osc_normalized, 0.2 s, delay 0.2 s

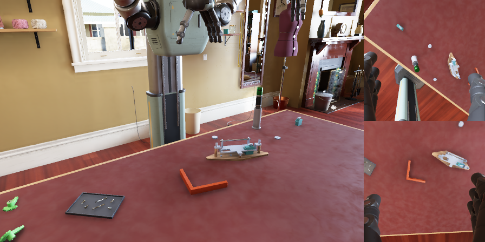R 452 -173 1240, 0 0 -100, 0 100 0, 126, tips 0 -75 145, 23 74 147, 0 74 147, -23 74 147. L 419 430 1330, 19 -7 -98, 62 -77 17, 126, tips 0 76 145, 23 -74 147, 0 -74 147, -23 -74 147. Base. Camera 1123 -669 1256, -79 50 -35, 54 84 -2

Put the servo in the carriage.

[0.000, 0.000, 0.000, 0.000, 0.000, 0.000, -1.00, 0.000, 0.000, 0.000, 0.000, 0.000, 0.000, 0.000, 0.000, 0.000, 0.000, 0.000, 0.000, -0.057, 0.069, -0.152, -0.133, -0.007, 0.197, -1.00, 0.000, 0.000, 0.000, 0.000, 0.000, 0.000, 0.000, 0.000, 0.000, 0.000, 0.000, 0.000, 0.000, 0.000, 0.000]
